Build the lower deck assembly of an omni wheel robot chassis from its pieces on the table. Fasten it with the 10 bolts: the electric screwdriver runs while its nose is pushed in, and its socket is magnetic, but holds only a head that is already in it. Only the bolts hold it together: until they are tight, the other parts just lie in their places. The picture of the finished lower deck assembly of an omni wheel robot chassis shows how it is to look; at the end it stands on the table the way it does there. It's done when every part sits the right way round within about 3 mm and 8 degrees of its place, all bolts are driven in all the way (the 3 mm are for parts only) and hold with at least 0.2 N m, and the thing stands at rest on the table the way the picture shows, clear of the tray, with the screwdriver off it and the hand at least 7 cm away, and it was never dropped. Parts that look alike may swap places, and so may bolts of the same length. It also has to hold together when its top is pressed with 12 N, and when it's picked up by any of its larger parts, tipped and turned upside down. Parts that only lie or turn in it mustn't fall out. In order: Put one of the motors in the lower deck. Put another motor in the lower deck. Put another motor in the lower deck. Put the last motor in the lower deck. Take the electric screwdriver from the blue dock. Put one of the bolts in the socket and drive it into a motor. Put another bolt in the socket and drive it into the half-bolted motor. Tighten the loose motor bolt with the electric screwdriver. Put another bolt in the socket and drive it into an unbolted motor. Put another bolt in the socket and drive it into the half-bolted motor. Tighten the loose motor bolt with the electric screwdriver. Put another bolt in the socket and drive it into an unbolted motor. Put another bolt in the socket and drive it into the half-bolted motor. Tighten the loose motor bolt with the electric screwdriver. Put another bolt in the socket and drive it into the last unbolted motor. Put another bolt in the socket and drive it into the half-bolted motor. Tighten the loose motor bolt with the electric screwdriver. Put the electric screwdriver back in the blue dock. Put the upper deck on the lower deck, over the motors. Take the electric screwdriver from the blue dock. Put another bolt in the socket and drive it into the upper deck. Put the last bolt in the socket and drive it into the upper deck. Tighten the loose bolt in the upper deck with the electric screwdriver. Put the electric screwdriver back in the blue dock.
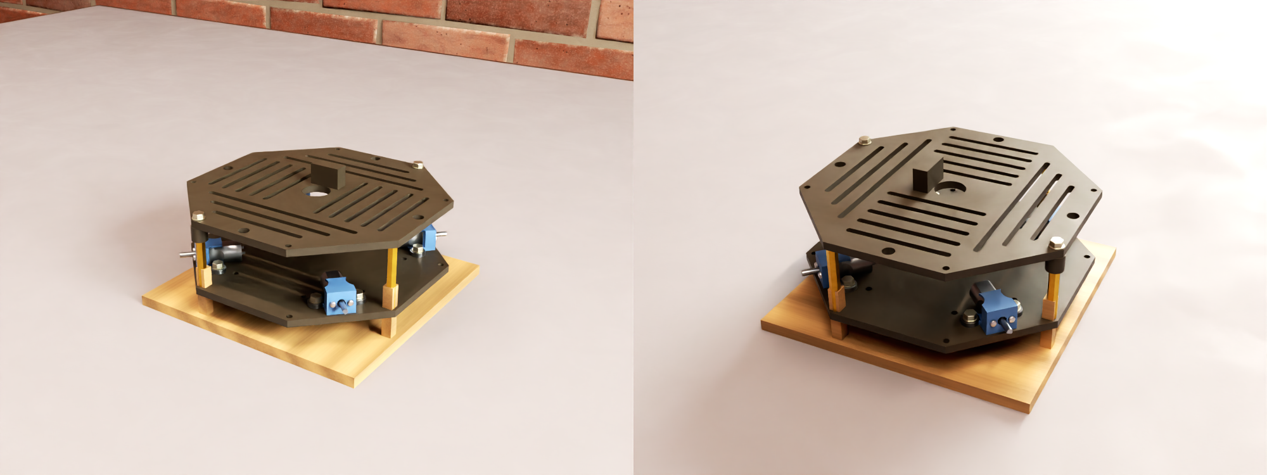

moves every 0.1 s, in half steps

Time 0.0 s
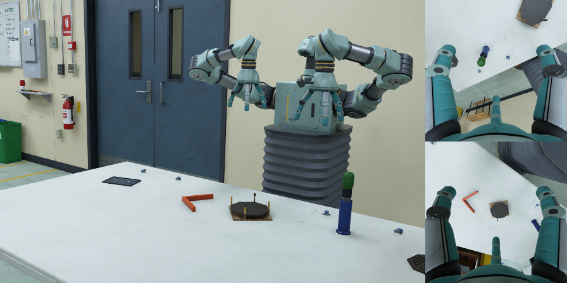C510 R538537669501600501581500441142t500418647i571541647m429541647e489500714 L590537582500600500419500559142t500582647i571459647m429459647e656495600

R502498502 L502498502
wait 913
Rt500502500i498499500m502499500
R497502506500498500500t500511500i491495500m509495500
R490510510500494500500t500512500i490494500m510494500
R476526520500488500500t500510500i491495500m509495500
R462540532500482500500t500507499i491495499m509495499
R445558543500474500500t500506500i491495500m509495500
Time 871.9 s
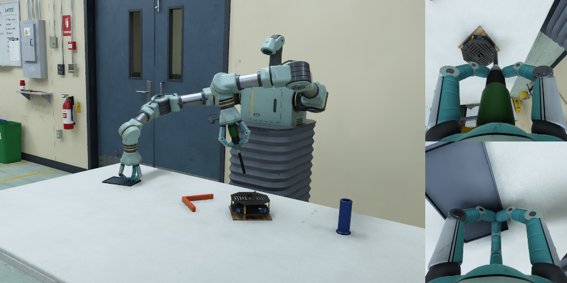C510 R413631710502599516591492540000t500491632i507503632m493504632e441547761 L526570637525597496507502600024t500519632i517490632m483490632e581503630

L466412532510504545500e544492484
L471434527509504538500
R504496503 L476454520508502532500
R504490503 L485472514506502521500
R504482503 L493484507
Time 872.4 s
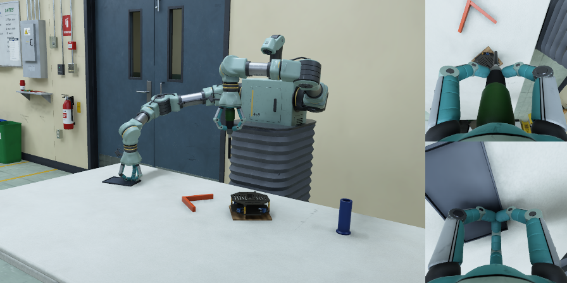C510 R413631710502599516591492540000t500491632i507504632m493504632e441547761 L519558642501600502509498600024t500519632i517490632m483490632e588502628

R502466502
R504450501t500503499i496498498
R511438494496498497500
R525434486494494491500m504497497
R547440474487488483500
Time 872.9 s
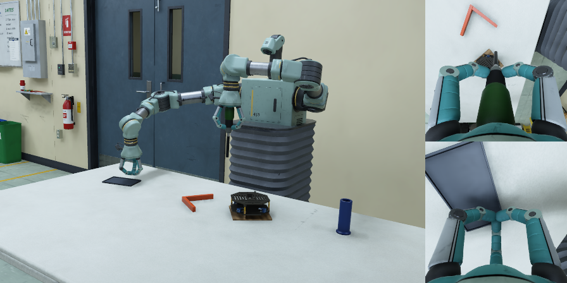C510 R414623710503599515591491541000t500492632i507504632m493504632e441542763 L518557643498600502510498599024t500519632i517490632m483490632e589502627

R570450460480482474500
R589462447473476469500
R601470435468474464500
R610474431464472461500
R615472427462470461500
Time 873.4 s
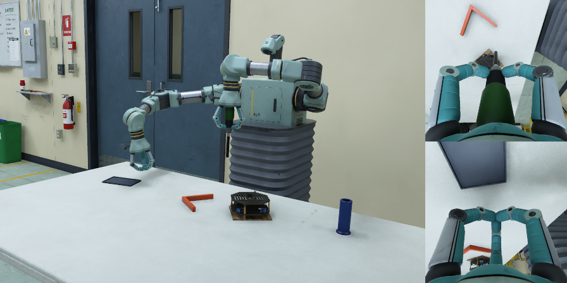C510 R431615699522598499581482557000t500492632i507504632m493504632e440542765 L518557643499600502510498600024t500519632i517490632m483490632e589502627

R617472428460470462500
R616472430458472464500
R614474429455474465500
R615476427453474467500
R615476425451476469500
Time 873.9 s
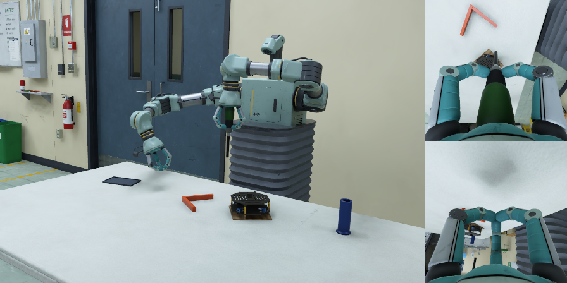C510 R452611685544588482565483574000t500492632i507504632m493504632e441548765 L518557643499600502510498600024t500519632i517490632m483490632e589502627

R617476426449478468500
R617474426448480470500
R615474427446480472500
R615472425446482474500
R616474423443484475500
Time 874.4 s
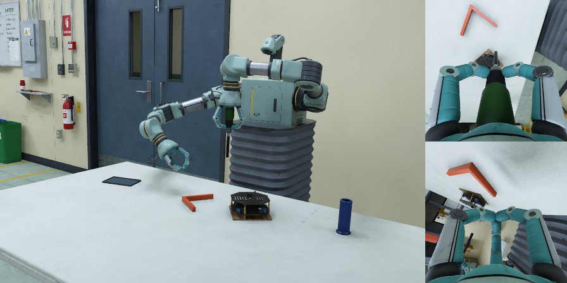C510 R477605668566564461549502587000t500492632i507504632m493504632e445560761 L518557643499600502510498600024t500519632i517490632m483490632e589502627

R616476423443486475500
R616478423441488477500
R615478425441492477500
R613478425441494479500
R610478431443496479500
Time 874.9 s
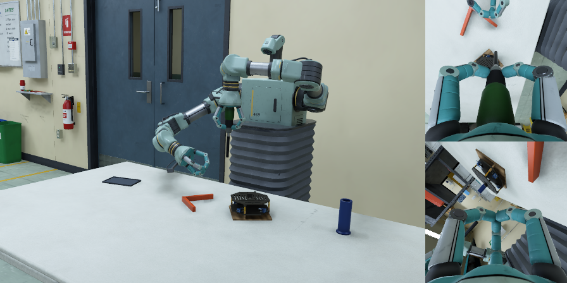C510 R499600652578535448544529585000t500492632i507504632m493504632e453576754 L518557643499600502510498599024t500519632i517490632m483490632e589502627

R603478435446498482500
R587482449456500486500t500503498
R564486463467500490500
R541490477479502494500
hold
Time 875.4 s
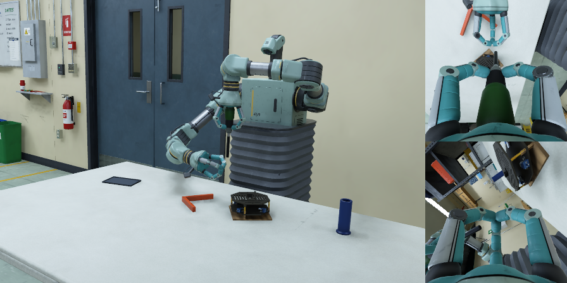C510 R515597642581511442547548575000t500492632i507503632m493504632e465589747 L519557643498600502510498599024t500519632i517490632m483490632e589502627

hold
hold
hold
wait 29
L502496502500502500500
L498504500500516502500
